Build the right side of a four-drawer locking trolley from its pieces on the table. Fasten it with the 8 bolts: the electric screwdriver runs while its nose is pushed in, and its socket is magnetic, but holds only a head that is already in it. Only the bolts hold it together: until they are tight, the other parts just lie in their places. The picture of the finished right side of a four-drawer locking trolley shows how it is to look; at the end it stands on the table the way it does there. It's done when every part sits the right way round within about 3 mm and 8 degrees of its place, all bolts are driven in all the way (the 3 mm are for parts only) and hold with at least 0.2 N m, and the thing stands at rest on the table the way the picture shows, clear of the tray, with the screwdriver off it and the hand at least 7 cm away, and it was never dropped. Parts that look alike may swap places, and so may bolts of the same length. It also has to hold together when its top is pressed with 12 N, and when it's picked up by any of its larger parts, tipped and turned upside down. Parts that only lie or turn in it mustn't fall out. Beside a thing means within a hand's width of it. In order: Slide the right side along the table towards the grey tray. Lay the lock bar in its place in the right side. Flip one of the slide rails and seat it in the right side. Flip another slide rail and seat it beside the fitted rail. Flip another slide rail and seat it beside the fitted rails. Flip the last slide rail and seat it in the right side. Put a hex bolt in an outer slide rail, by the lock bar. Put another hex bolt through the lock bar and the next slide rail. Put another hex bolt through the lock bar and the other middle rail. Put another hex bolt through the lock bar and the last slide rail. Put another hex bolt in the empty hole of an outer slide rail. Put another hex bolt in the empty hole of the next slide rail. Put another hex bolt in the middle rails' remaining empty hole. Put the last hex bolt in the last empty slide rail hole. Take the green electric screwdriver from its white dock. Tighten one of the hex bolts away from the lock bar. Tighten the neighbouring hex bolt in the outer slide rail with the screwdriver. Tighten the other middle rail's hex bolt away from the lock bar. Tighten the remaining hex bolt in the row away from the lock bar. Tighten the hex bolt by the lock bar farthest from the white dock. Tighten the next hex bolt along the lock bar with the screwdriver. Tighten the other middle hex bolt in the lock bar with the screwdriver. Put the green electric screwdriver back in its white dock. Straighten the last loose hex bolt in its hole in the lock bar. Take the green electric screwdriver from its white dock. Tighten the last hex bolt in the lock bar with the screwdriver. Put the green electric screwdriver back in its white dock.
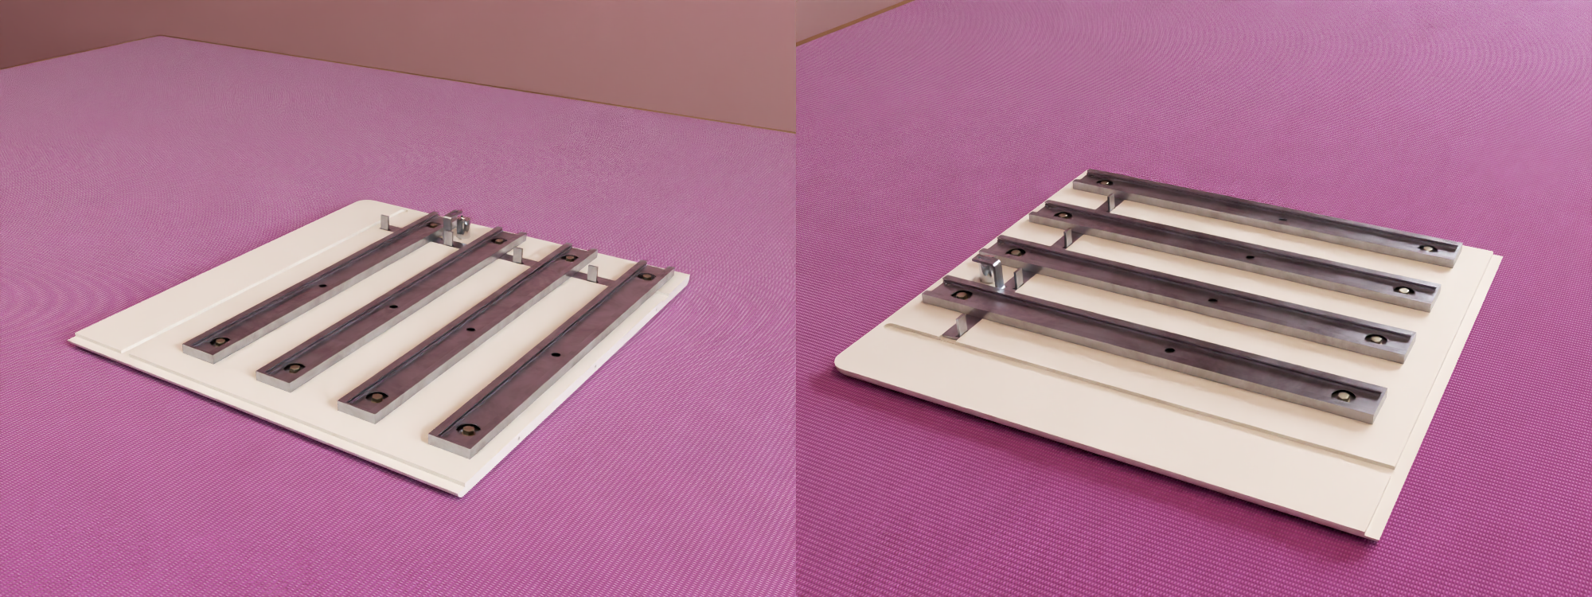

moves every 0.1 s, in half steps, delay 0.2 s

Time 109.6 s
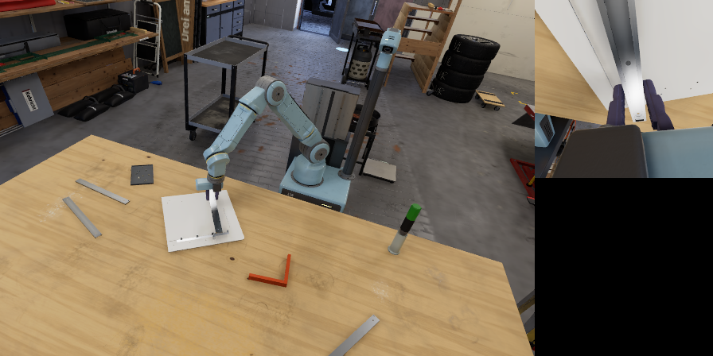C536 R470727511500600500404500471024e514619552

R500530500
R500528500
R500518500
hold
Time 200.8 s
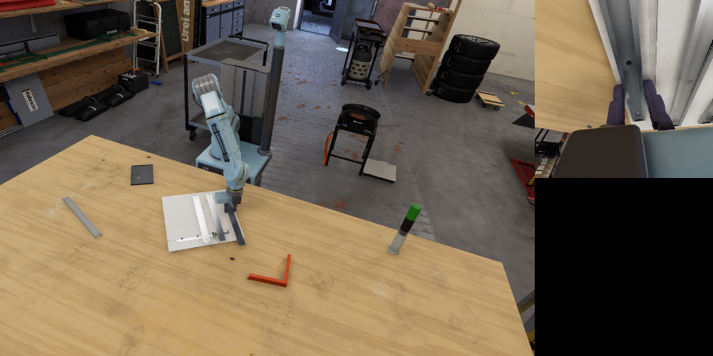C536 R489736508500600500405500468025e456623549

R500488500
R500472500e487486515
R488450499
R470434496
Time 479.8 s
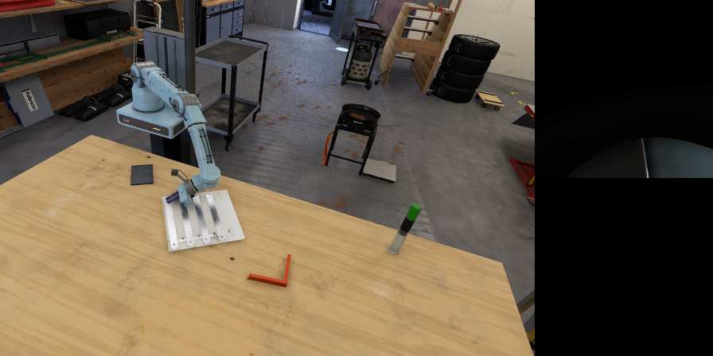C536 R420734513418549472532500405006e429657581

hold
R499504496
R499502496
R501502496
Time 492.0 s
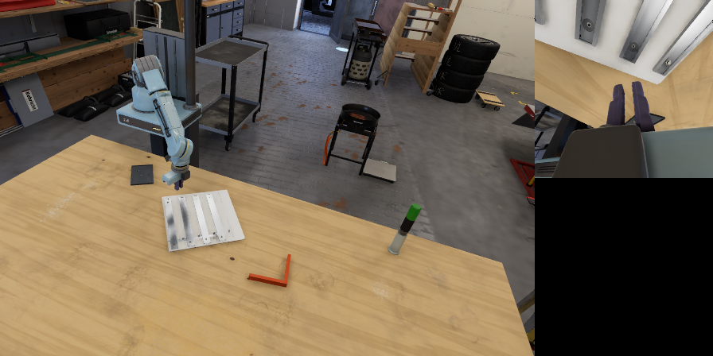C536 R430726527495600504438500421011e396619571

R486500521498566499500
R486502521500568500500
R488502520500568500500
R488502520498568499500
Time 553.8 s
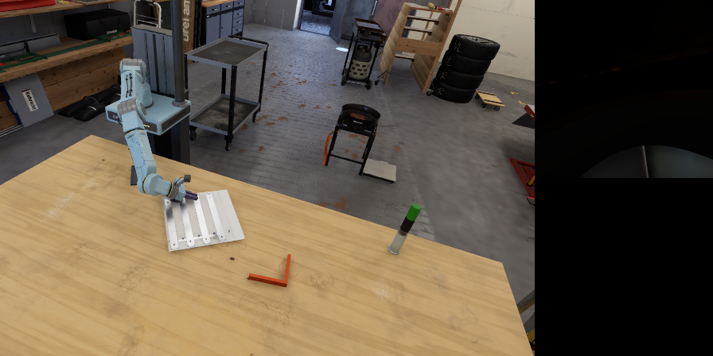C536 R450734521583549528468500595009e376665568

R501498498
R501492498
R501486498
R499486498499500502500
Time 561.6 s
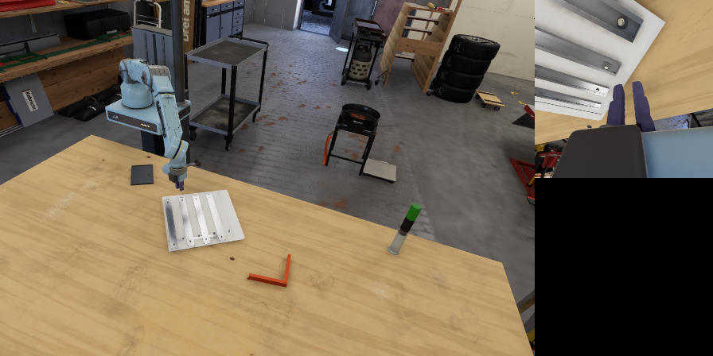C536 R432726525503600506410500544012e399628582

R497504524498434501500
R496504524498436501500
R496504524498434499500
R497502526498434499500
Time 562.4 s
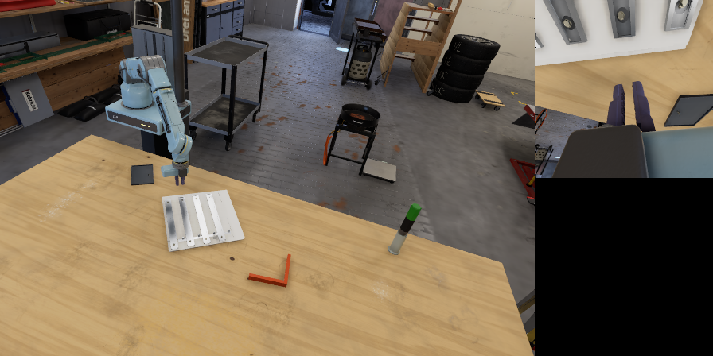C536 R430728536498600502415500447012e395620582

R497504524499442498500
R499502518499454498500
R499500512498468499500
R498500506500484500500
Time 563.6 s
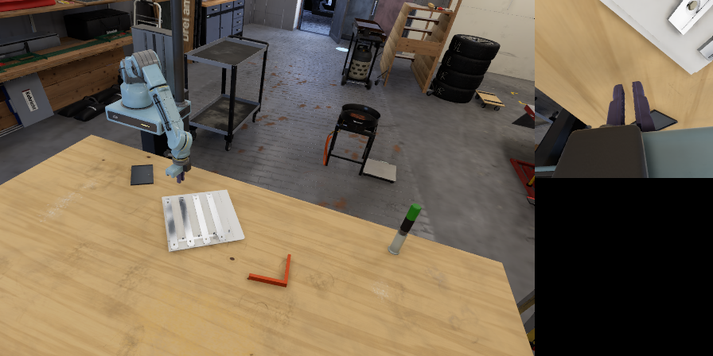C536 R428729543500600500456500410012e389617582

B500450499
B500449499
B500453500
B500462500
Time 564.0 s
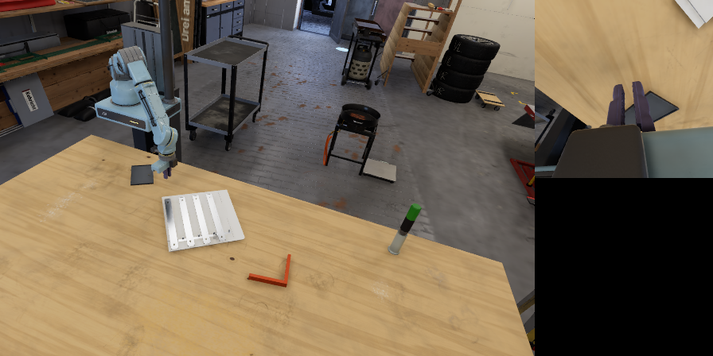C536 R409728549500600500456500410012e370617589

B500477500
hold
hold
hold
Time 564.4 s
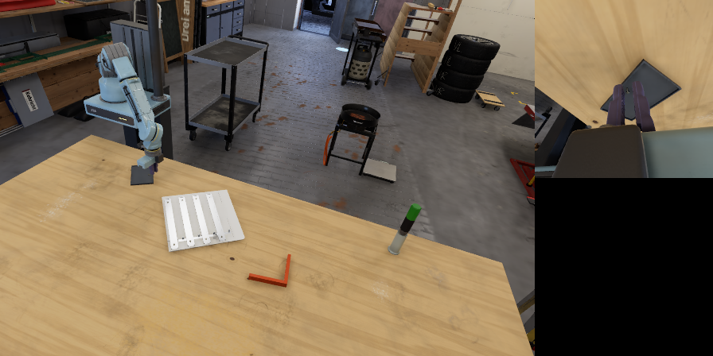C536 R397728553500600500456500410012e359617593

hold
hold
hold
hold
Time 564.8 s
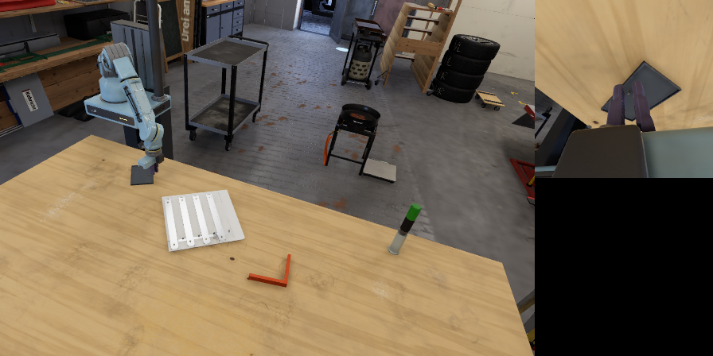C536 R398729553500600500456500410012e360617593

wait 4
R502510501
R501520502
R503526503
R504524501
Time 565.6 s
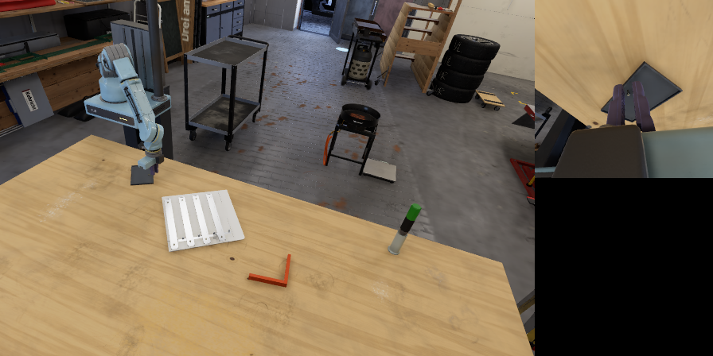C536 R399730553500600500456500410012e360618593

R502516501
hold
hold
hold
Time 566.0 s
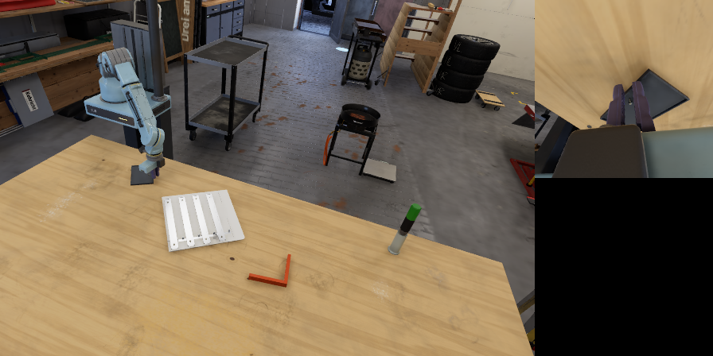C536 R399734554500600500456500410012e361621592

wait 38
R490500507497500495500
R477498516493502488500
R465498521492504483500
R463500523490504483500
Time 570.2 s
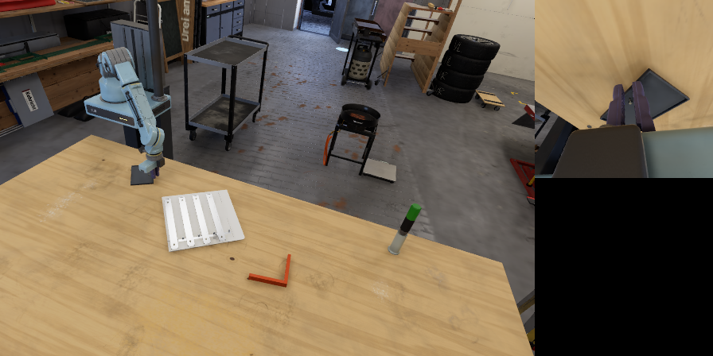C536 R398734555503600499456500410012e359618592

R463504521492504483500
R470504517494504486500
R483510510
R495514505499500498500
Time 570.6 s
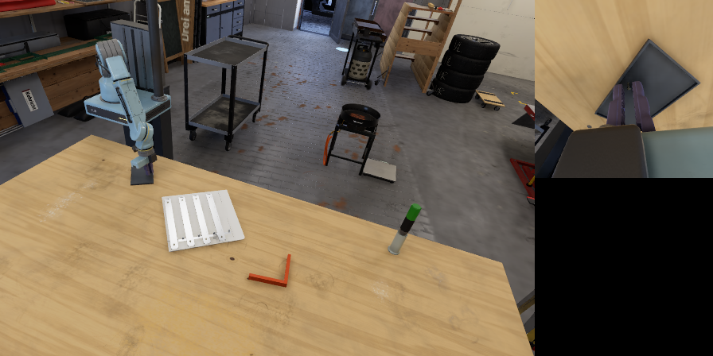C536 R391734559514599493453500412012e353613591

R500514500
R499512498
hold
hold
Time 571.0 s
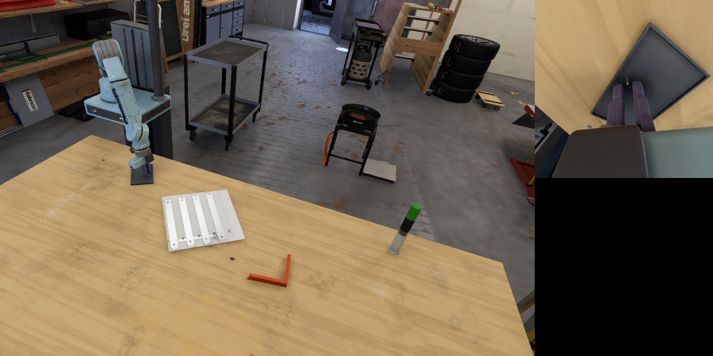C536 R388737560517598491452500412012e352614590

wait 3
R500502500
R498500501
hold
R498502499
hold
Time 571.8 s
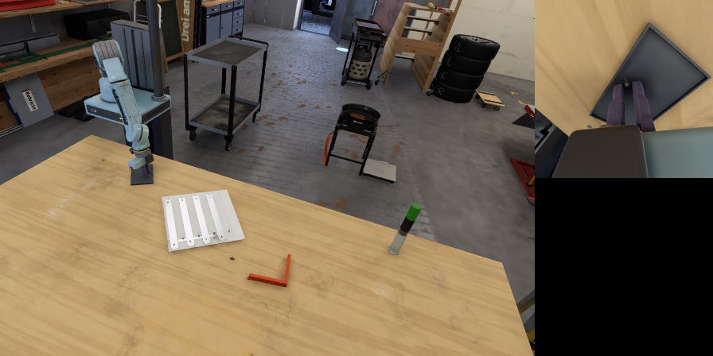C536 R388737560517598491452500412012e351614590

hold
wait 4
R501500498
hold
R502502501
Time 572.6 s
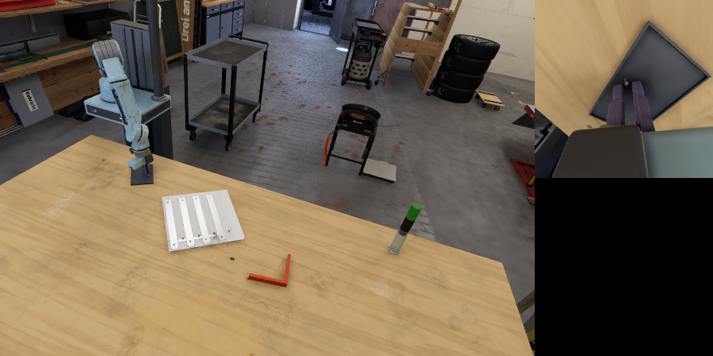C536 R388737560517598491452500412012e351614590

hold
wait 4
R500502500500500500488
hold
hold
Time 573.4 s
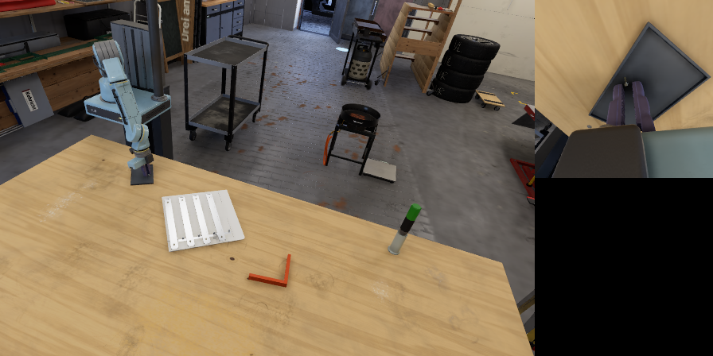C536 R388737560517598491452500412011e352614590

hold
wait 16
R499500502
R499486502
R502468501
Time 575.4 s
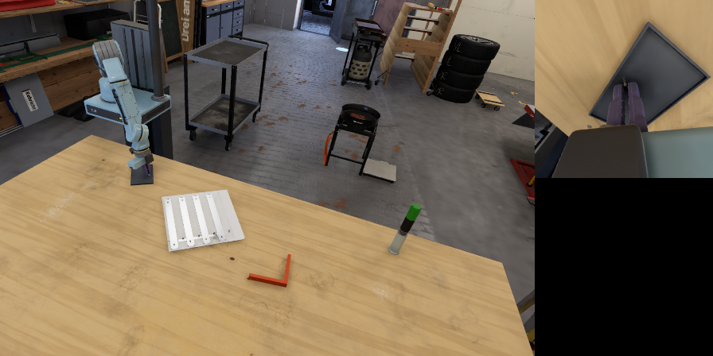C536 R388737560517598491452500412006e352614590

R502450499503496505500
R503444497507490512500
R506458493511482526500
R508478492516474538500
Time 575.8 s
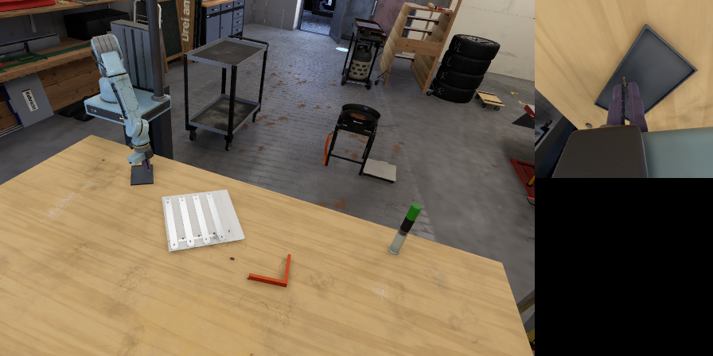C536 R388727560513599493456500410006e350608593

R511490489516468546500
R511494489515466550500
R514496487513466551500
R514496485508466552500
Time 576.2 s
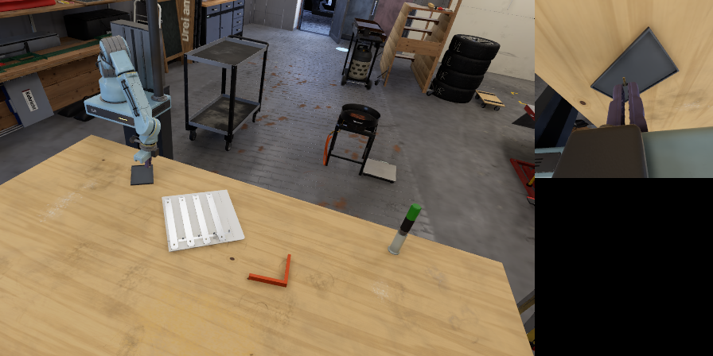C536 R390724558481598505476500403006e361614595

R513496485504466553500
R513494483500466554500
R516494481498464553500
R516492481496464553500
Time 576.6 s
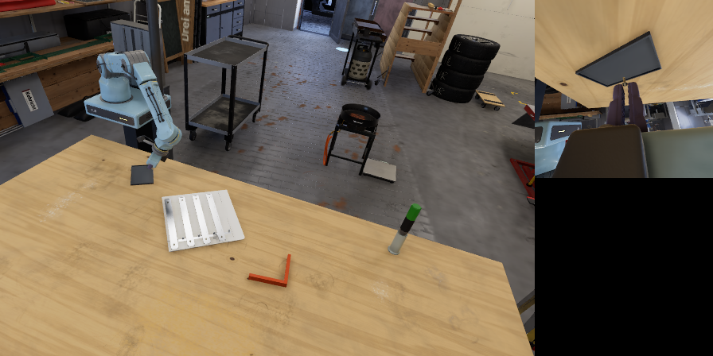C536 R393723554445583499501500400006e379627601

R516492481492468550500
R513494483490472543500
R512496487491478533500
R508496492494484523500
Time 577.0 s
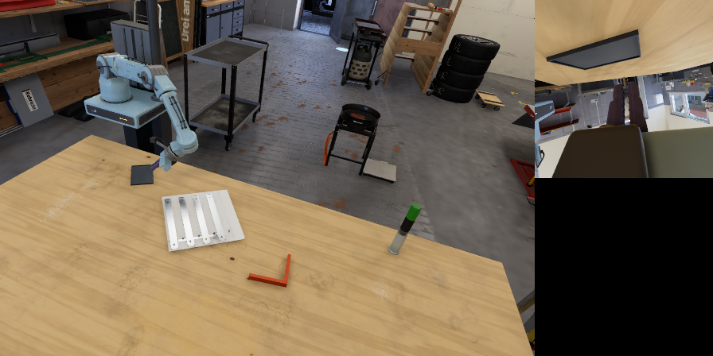C536 R396721550422559480525500403006e393642610

R504498495497492512500
R501500498
hold
hold
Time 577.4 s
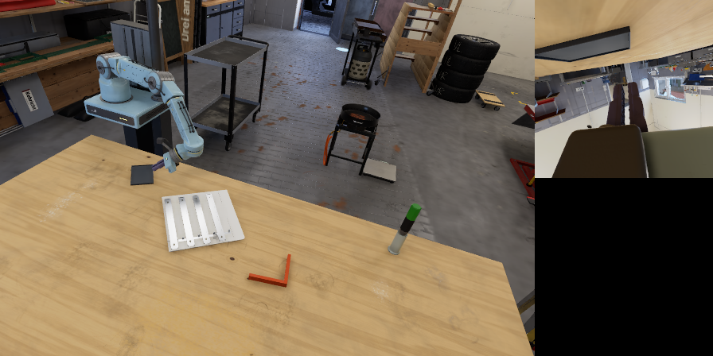C536 R397720549417549473532500405006e396647613

hold
B500505500
B500515500
B500527500
B500538500
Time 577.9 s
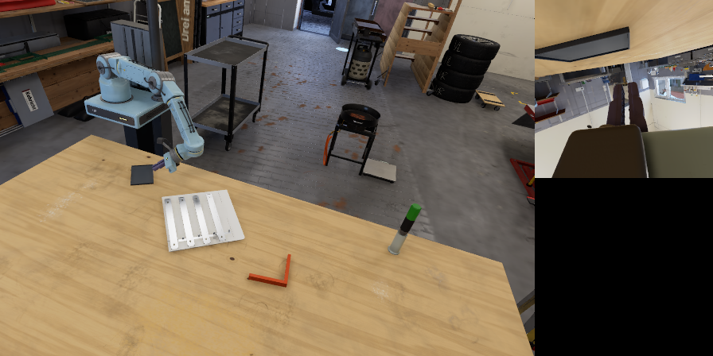C536 R399720548418550472532500405006e398647612

B500547499
B500555499
B500560500
B500561500
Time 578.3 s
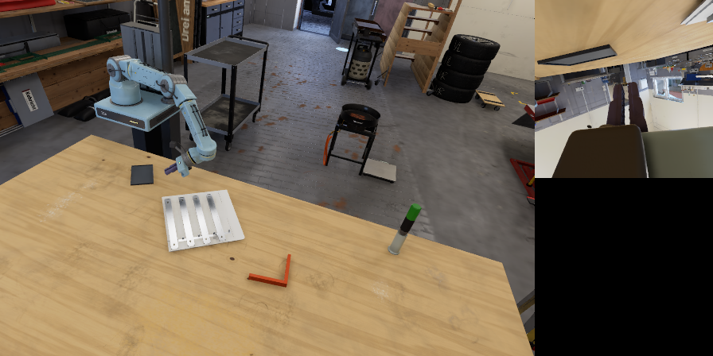C536 R415720543418550473532500405006e411647607

B500561499
B500558499
B500553500
B500544500
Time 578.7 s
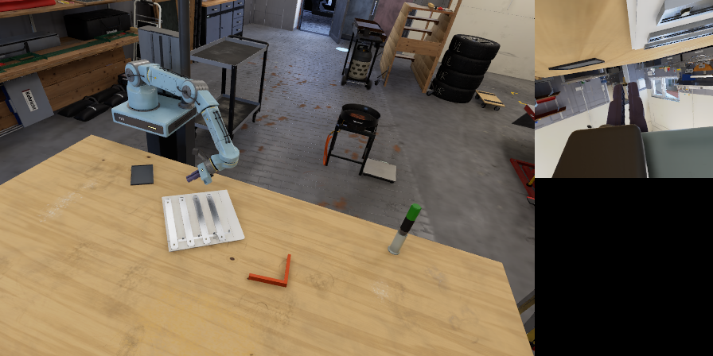C536 R443720532417550473531500405006e442647596

B500535500
B500524500
B500512500
hold
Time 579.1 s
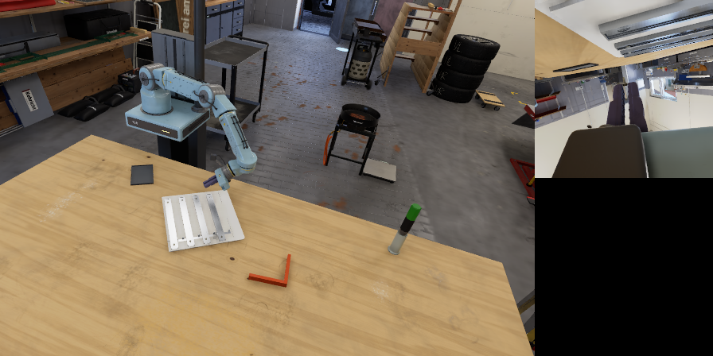C536 R458720527417549473531500405006e457647591

hold
hold
hold
hold
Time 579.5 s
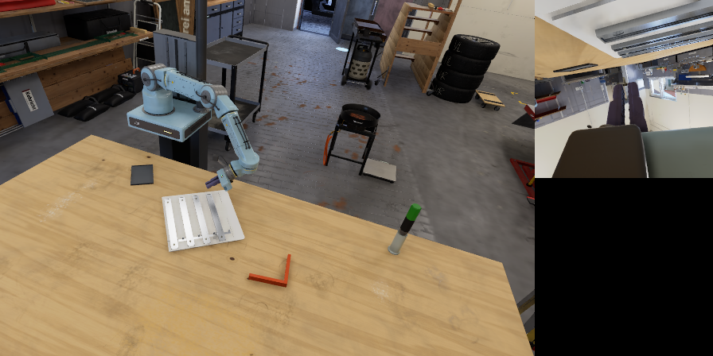C536 R459720527417550473531500405006e457647590

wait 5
R500504500
R502514501
R504524499
R508532500
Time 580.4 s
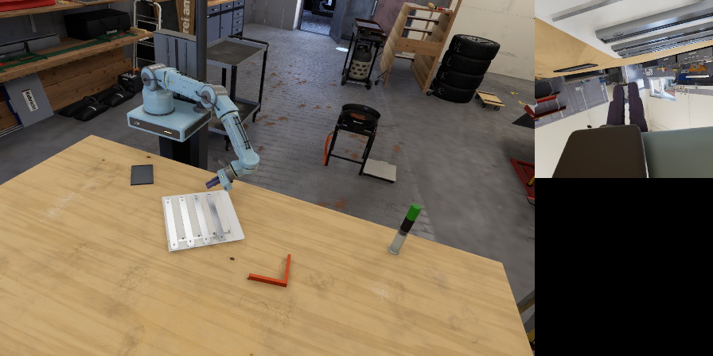C536 R459721527418550473531500405006e458648590

R508532500500498500500
R508530500
R506522500
hold
